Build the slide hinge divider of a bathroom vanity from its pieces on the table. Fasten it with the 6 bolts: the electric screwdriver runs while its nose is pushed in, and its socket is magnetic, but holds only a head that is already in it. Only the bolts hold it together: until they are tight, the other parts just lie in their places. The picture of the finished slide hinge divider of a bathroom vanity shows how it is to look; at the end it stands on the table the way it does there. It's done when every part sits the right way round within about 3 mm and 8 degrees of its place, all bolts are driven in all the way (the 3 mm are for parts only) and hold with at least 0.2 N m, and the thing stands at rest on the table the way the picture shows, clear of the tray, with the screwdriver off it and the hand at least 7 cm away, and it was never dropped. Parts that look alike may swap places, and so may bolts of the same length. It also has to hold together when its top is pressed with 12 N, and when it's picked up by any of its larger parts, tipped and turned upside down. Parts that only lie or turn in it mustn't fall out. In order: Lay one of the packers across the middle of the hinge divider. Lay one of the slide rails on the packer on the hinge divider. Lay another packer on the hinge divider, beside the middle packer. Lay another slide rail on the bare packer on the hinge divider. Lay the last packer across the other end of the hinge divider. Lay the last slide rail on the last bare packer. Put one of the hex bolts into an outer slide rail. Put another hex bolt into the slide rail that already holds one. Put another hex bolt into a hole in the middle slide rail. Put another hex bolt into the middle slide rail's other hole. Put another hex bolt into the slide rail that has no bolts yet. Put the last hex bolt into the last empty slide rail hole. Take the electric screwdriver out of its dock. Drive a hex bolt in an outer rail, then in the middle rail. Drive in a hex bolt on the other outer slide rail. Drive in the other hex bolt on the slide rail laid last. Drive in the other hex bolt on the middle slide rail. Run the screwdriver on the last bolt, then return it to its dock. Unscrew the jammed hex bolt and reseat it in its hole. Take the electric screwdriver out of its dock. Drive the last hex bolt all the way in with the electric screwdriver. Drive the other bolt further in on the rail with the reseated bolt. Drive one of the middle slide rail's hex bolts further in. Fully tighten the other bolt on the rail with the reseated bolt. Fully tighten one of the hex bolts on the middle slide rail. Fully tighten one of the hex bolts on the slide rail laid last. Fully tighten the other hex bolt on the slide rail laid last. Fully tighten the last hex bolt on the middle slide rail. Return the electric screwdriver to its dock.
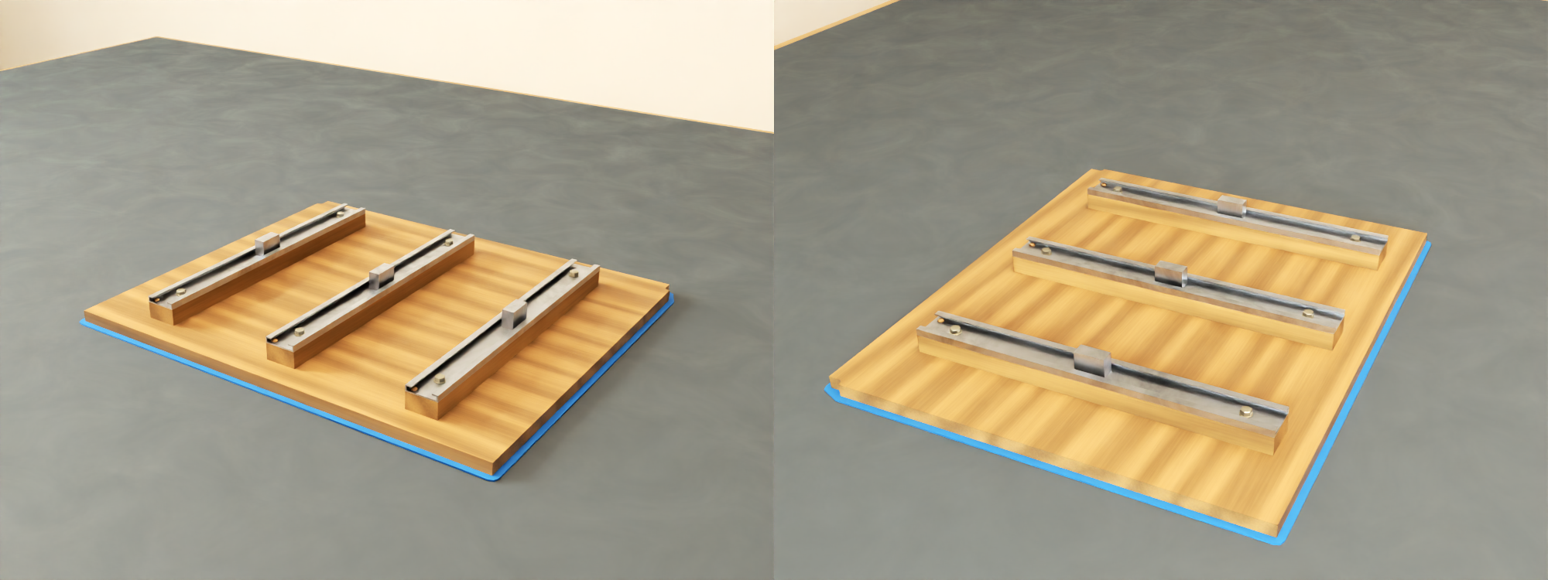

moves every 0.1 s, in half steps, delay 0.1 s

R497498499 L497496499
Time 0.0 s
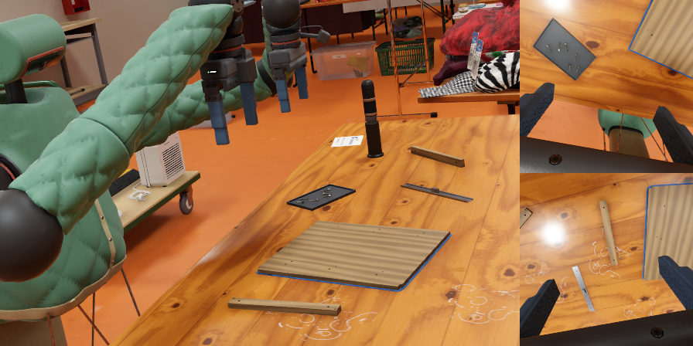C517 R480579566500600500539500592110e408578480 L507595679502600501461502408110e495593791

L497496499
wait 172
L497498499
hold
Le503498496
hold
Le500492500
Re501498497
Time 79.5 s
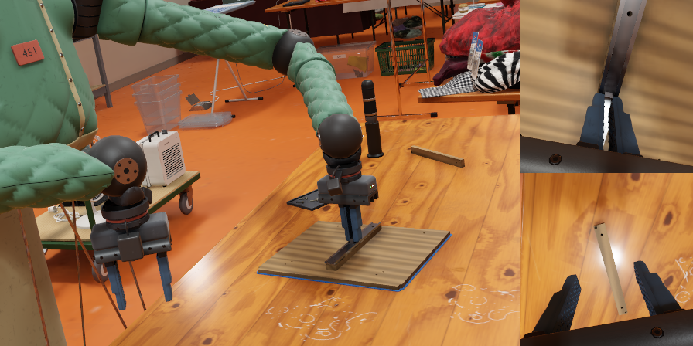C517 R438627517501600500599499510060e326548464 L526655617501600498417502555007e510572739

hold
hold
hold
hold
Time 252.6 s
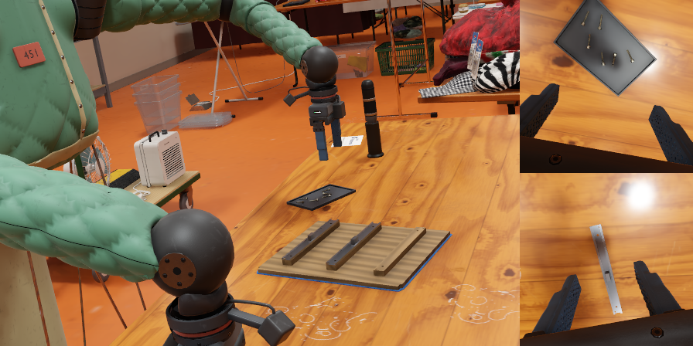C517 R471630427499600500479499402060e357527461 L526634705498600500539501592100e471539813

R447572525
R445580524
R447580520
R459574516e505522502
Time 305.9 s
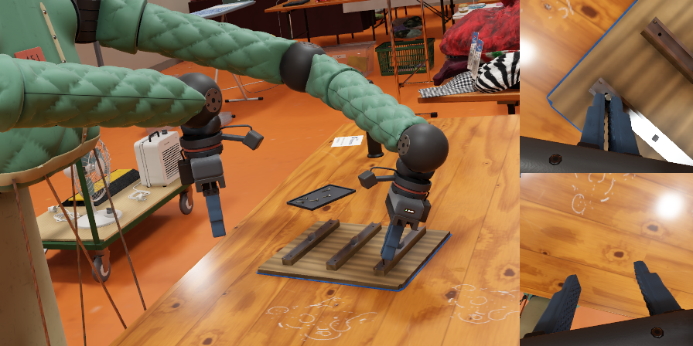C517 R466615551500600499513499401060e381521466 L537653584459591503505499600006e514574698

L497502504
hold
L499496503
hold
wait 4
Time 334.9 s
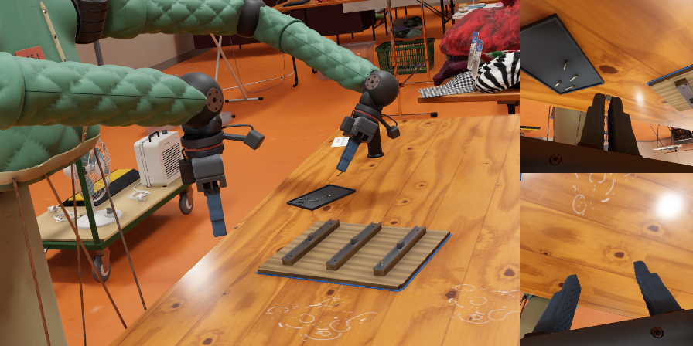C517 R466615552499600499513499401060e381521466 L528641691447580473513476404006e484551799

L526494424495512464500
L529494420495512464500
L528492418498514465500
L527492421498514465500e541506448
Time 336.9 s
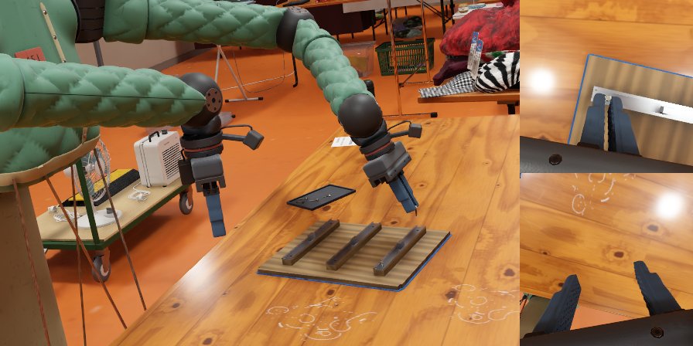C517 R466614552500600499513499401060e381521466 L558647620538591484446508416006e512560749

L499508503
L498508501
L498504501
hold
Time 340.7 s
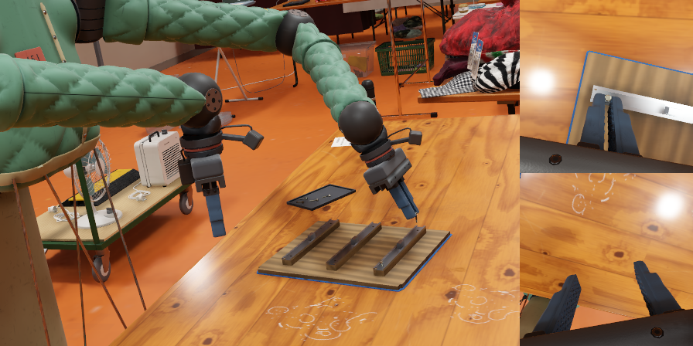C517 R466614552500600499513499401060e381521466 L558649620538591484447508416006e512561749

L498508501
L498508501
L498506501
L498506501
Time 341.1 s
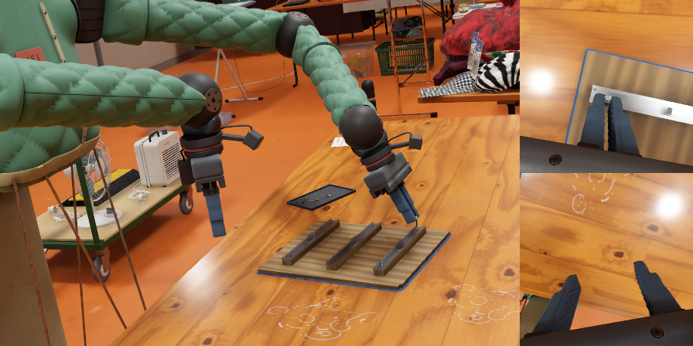C517 R466614552500600499513499401060e381521466 L558652620538591484447508416006e512562748

L498504501
L498504501
L498502501
L498502501
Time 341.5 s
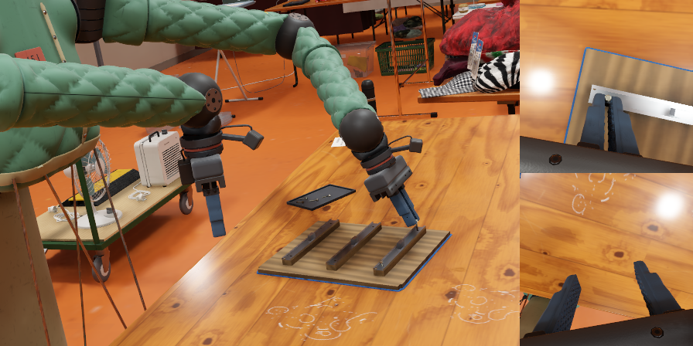C517 R466614552500600499513499401060e381521466 L558654620538591484447508416006e512563748

L499502503
L499502503
L498502501
L498502501500500500514
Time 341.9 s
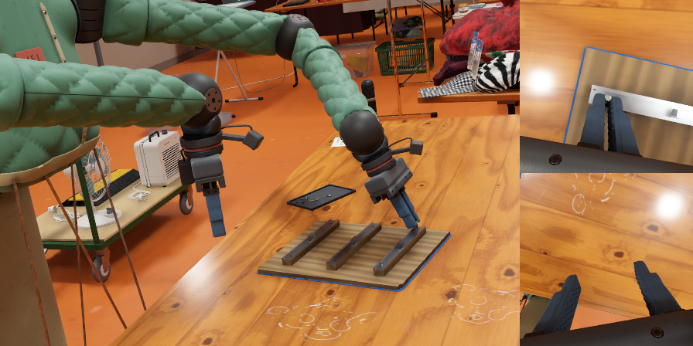C517 R466614552500600499513499401060e381521466 L558654620538591484447508416006e512563748

L499500503500500500508
hold
hold
hold
hold
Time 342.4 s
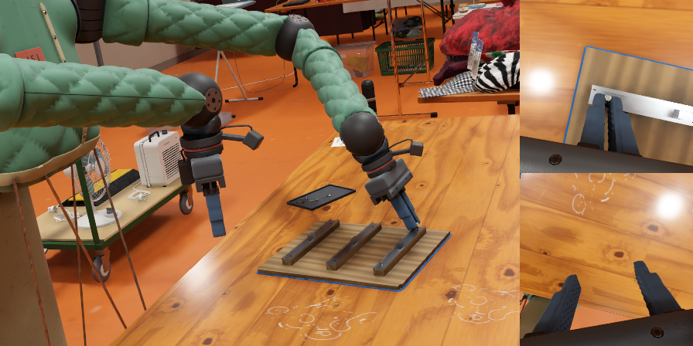C517 R466614552500600499513499401060e381521466 L558655620538591484447508416006e512564748

hold
hold
hold
hold
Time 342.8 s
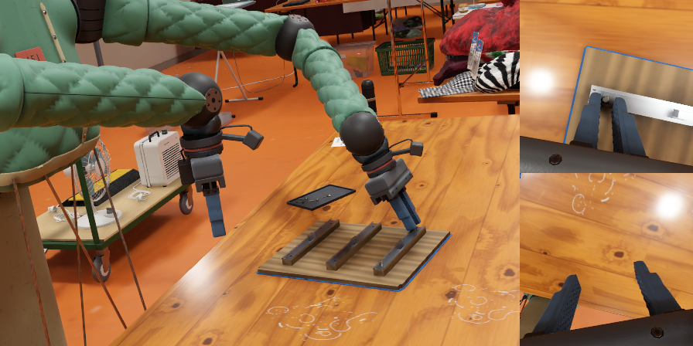C517 R466614552500600499513499401060e381521466 L558655620538591484447508416014e512564748

hold
hold
hold
hold
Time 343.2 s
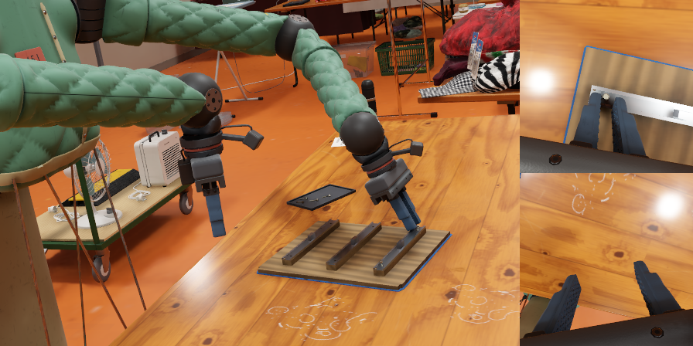C517 R466614552500600499513499401060e381521466 L558655620538591484447508416014e512564748

hold
hold
hold
hold
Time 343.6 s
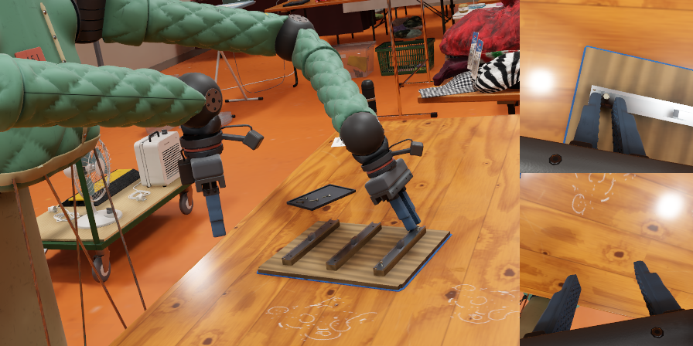C517 R466614552500600499513499401060e381521466 L558655620538591484447508416014e512564748

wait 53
L498492501
L498474501e505490493
L499454503500500500512
L496444509499500503500
L489448519500498509500
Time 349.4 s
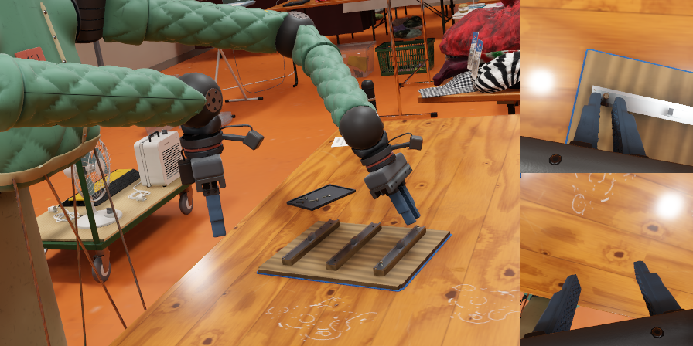C517 R466614552500600499513499401060e381521466 L558650620538591484447508416014e512561749

L476466541499494521500
L468482561498490532500e490484539
L465492572498488537500
L463498573501488538500
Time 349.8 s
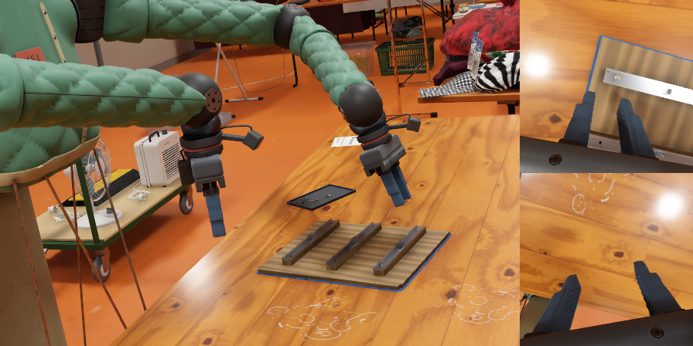C517 R466615552500600499513499401060e380521466 L553643630523596485451498413026e510556759

L461504574502488539500
L465504572503488537500
L465500572503488537500
L466500574506490538500e487496527
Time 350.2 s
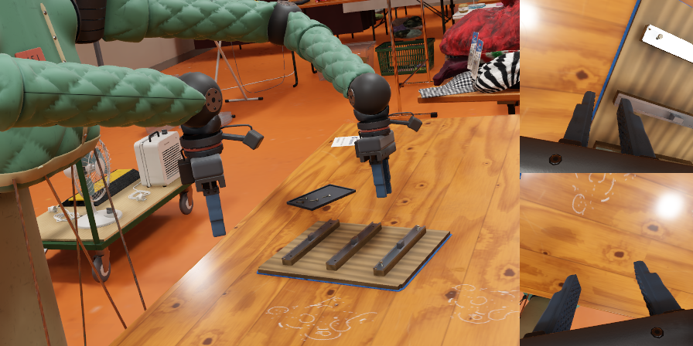C517 R466614552500600499513499401060e381521466 L545643643501599487459488409026e506555767

L464500575507490539500
L465498572507490537500
L465500572509488536500
L467498571509488536500
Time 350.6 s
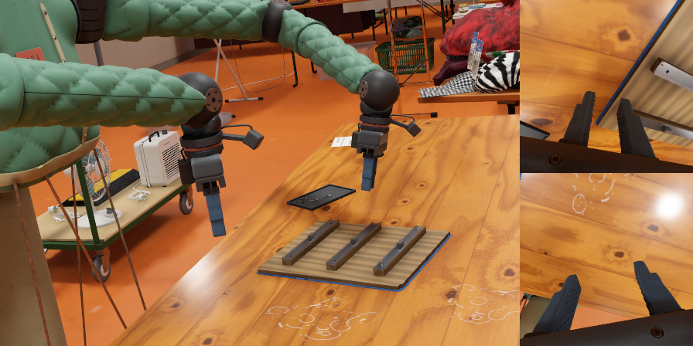C517 R466614552500600499513499401060e381521466 L537643661472596491472483405026e500554777

L467496571510490537500
L467494571512492537500
L465494572514492536500e494502510
L463496573514492536500
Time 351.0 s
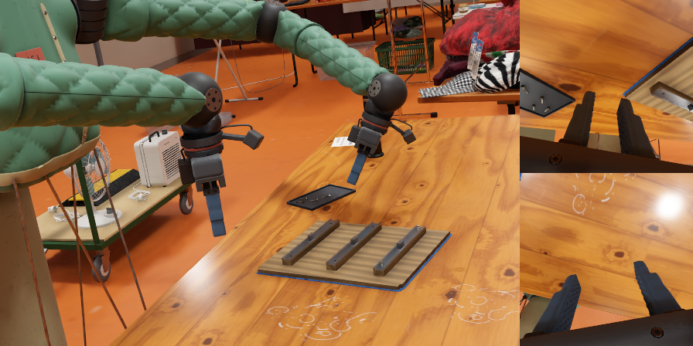C517 R466614552500600499513499401060e381521466 L530643676448585495484485402026e497554783

L465496572514492536500
L465496572515492535500
L465498572515494535500
L466506569515496533500
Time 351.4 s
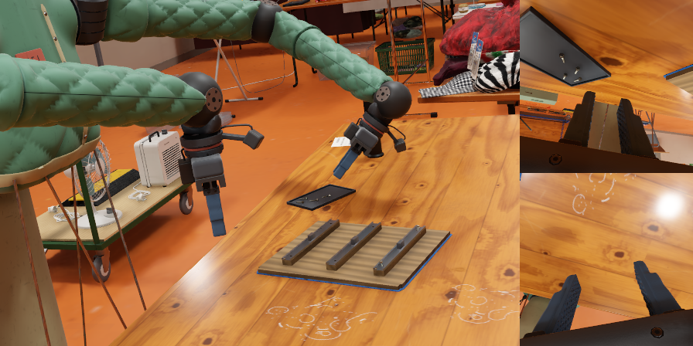C517 R466614552500600499513499401060e380521466 L523642690430572499493491401026e494555787

L469518563515496530500e500514491
L478528545512498523500
L488532524507498514500
L493530508
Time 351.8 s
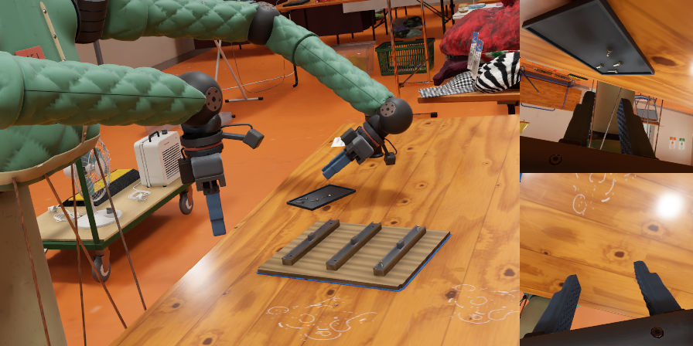C517 R466614552500600499513499401060e381520466 L517645703416555503497500400026e492556788

L497518499
L499512498
L499508498
L497506499
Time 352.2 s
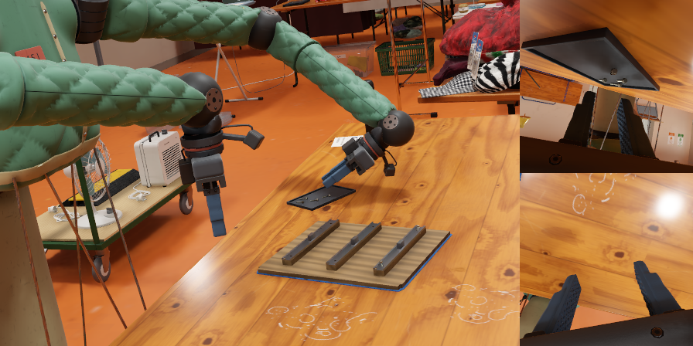C517 R466614552500600499513499401060e381521466 L517651704415553503497501400026e493559786

hold
hold
hold
hold
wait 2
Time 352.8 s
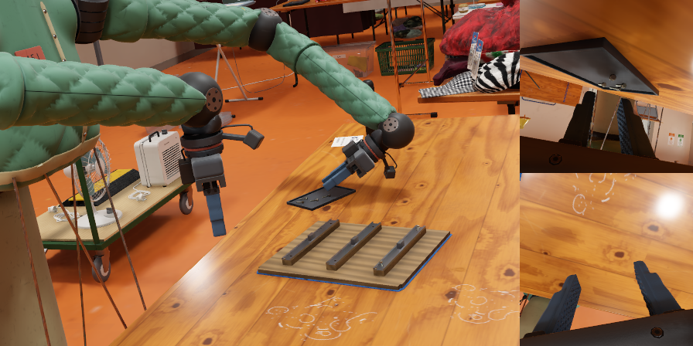C517 R466614552500600499513499401060e381521466 L517652704415553503497501400026e493560786

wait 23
L499498498500502500489
L499502498
L499506498
L499508498
L499508498
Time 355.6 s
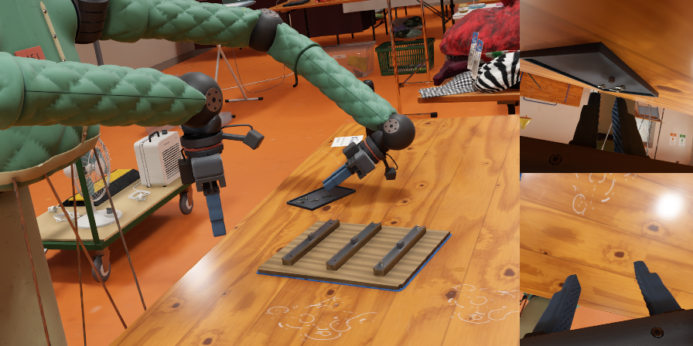C517 R466614552500600499513499401060e381521466 L517653704415553504496501400015e493561785

L499508498
L497508499
L497508499
L497506499
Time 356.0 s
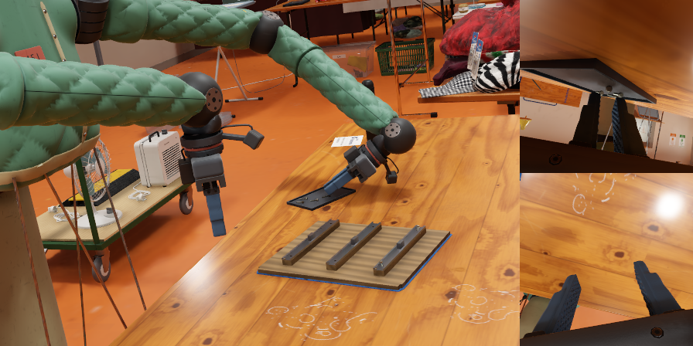C517 R466614552500600499513499401060e381521466 L517656704415553504496501400015e493562784

L497504499
L497504499
L499504498
L500502500
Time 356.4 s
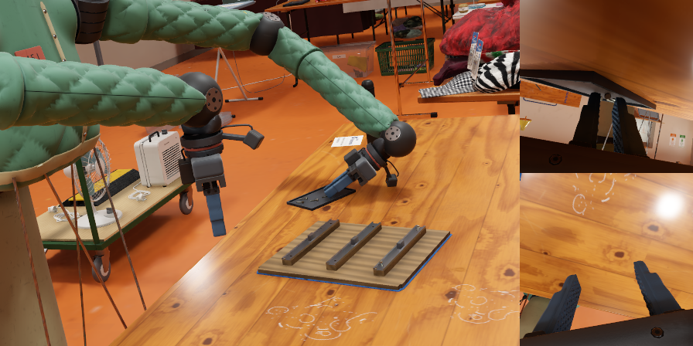C517 R466614552500600499513499401060e381521466 L517658704415553504496501400015e493563784

L497496499
hold
hold
L498496501
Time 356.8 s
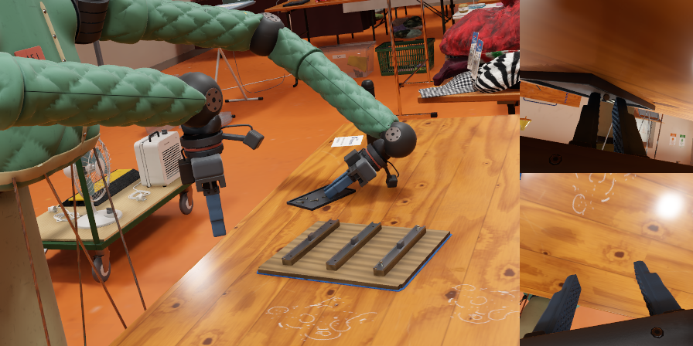C517 R466614552500600499513499401060e381521466 L517658704415553504496501400015e494563783

hold
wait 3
L499498498502500499485
hold
hold
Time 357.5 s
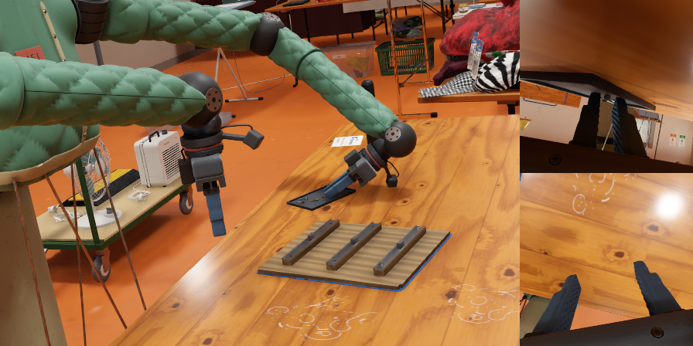C517 R466614552500600499513499401060e381521466 L517658704415553504496501400015e494563783

hold
hold
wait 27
L497494499
L497476499499500498500
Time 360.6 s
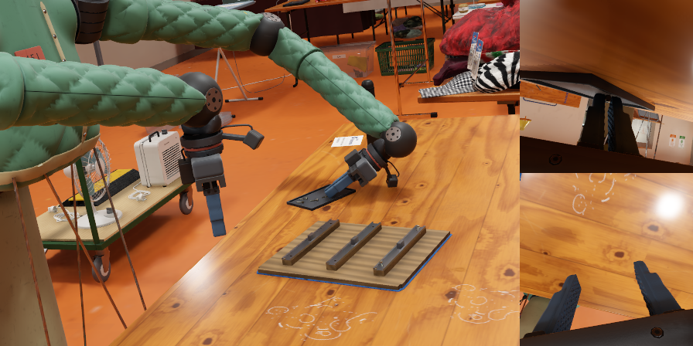C517 R466614552500600499513499401060e381521466 L518658704415553504496502400006e494563783

L497452499498500496500
L496430488495502489500
L495422473490502480500
L495438446486502473500
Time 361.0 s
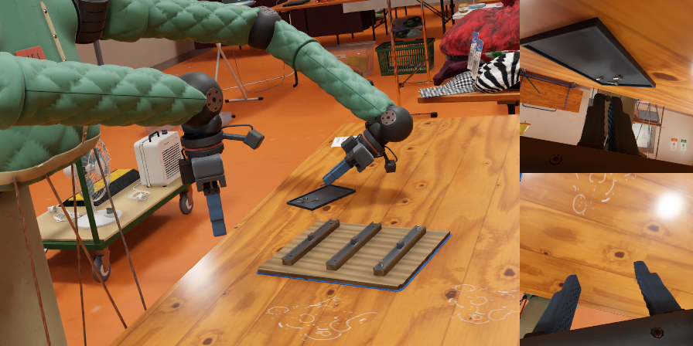C517 R466614552500600499513499401060e381521466 L517648702418558503495499400006e492559787

L494458422485504470500e512484492
L491480408484506468500
L492490405483506466500
L491496408485506467500
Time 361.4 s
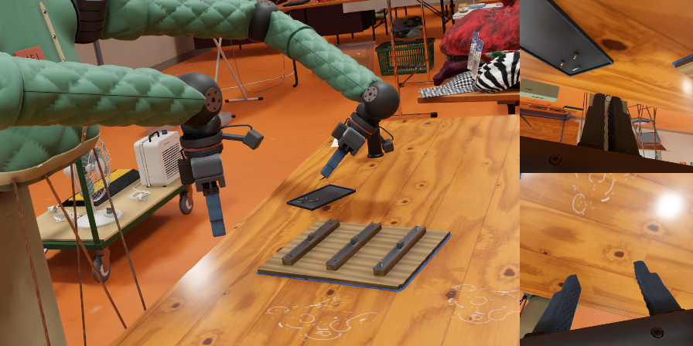C517 R466615552500600499513499401060e381521466 L516641683436577497489488401006e493554788

L490496411485506467500
L490494406487508466500e526506462
L490492402486508464500
L491492403489508465500
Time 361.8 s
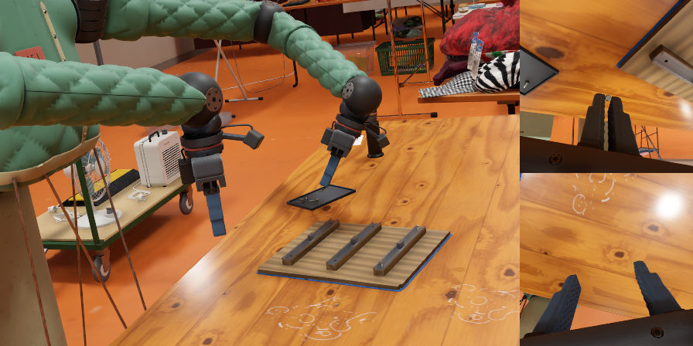C517 R466614552500600499513499401060e381521466 L515641666454588493481483403006e496555784

L490494406490508467500
L494494404489510465500e533510441
L494496404491510464500
L493494407491510464500
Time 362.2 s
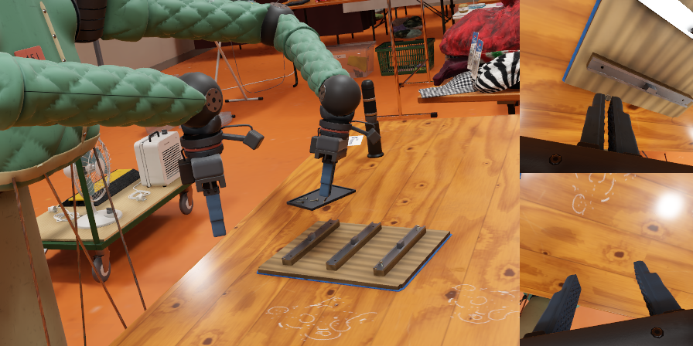C517 R466614552500600499513499401060e381521466 L514640645477597488470481407006e501557774

L491492408493510463500
L495490411493510465500e533510425
L494490409495510464500
L494492409497510463500
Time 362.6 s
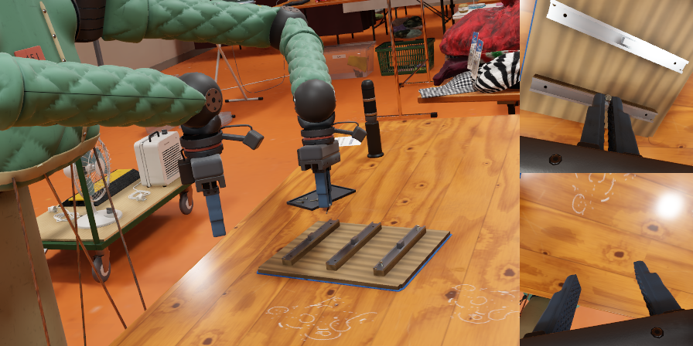C517 R466615552500600499513499401060e381521466 L514639625501599484458486410006e508559761

L489492409498510465500
L490494406498510465500e525516400
L493498412498508465500
L494516431499508471500
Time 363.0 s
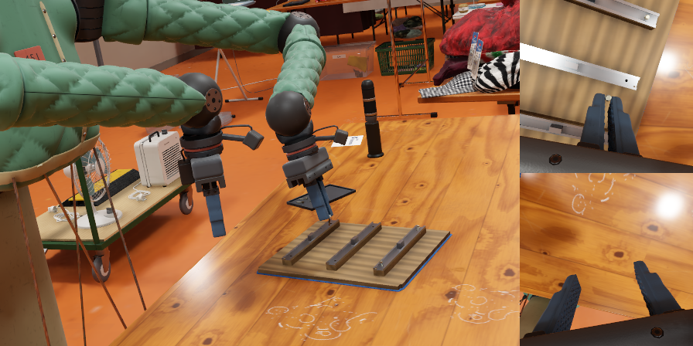C517 R466614551500600499513499401060e381521466 L513639605525595482450497414006e514562742

L495536460501506479500
L500538482500502487500e501524466
L500530496
L500520500
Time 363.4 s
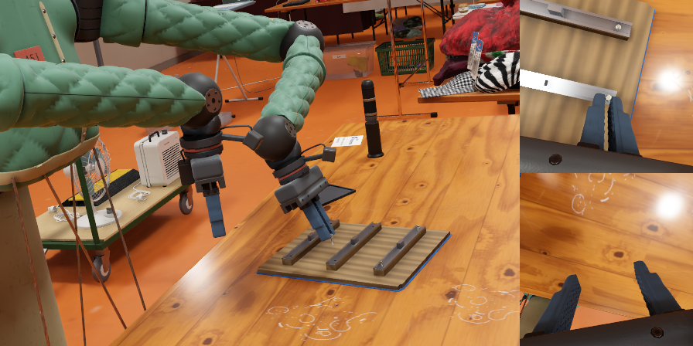C517 R466615551500600499513499401060e381521466 L513645596537591481447504415006e515566730

L498514501
L499510503
L499508503
L499504503
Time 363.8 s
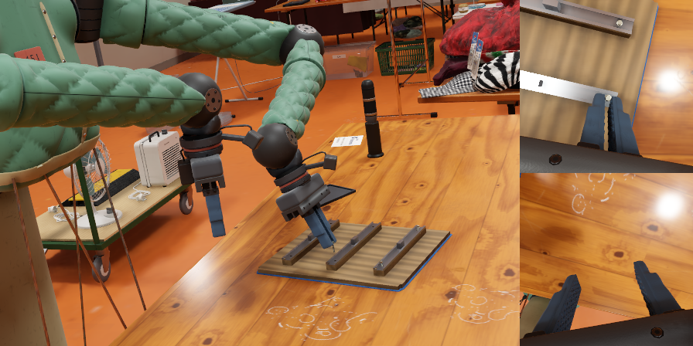C517 R466614551500600499513499401060e381521466 L513649596537591481447504415006e515568729

hold
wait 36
L499498503
L498502505
L499506507
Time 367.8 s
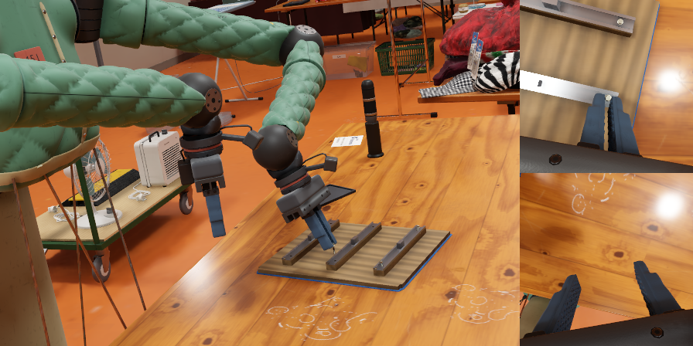C517 R466615551500600499513499401060e381521466 L513649596537591481447504415006e514569729

L499508507
L498510505
L497508504
L499506503
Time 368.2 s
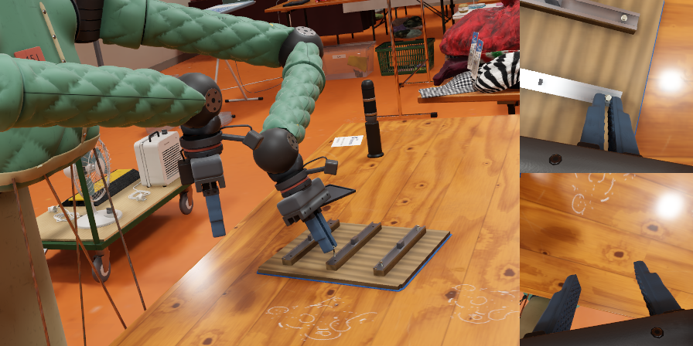C517 R466615551500600499513499401060e381521466 L513652597537591481447504415006e514570730

L499504503
L498504501
L498504501
hold
